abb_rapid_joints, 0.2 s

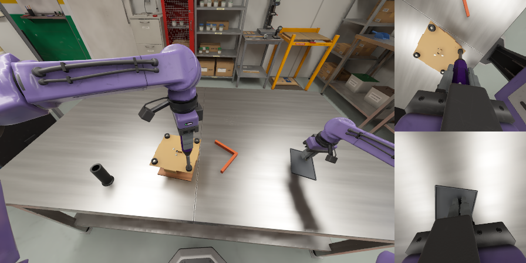R joints 123 76 41 83 -59 -79 32, 509 -541 17, 13 -1 -99, -12 -99 0, 8. L joints 133 21 74 97 -17 -105 27, 419 16 261, 0 0 -100, -97 -25 0, 34. Torso joints 626. Base. Head -3 45. Camera 130 -4 584, 71 -3 -71, -5 -100 0
T_ROB_R: MoveAbsJ [122.5,75.7,40.7,82.8,-58.6,-78.8,31.8], vmax, fine, tool0;
T_ROB_R: g_MoveTo 8.0;
T_ROB_L: MoveAbsJ [133.4,20.8,73.6,97.4,-17.2,-104.9,27.3], vmax, fine, tool0;
T_ROB_L: g_MoveTo 33.6;
Set_torso [625.5];
Set_base [0.0,0.0,0.0];
Set_head [-2.6,45.1];

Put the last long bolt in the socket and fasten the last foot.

T_ROB_R: MoveAbsJ [122.4,75.5,40.7,82.6,-58.4,-78.8,31.7], vmax, fine, tool0;
T_ROB_R: g_MoveTo 9.0;
T_ROB_L: MoveAbsJ [132.8,20.9,73.4,97.6,-17.8,-104.4,27.0], vmax, fine, tool0;
T_ROB_L: g_MoveTo 23.6;
Set_base [0.0,0.1,0.0];
Set_head [-2.8,45.1];
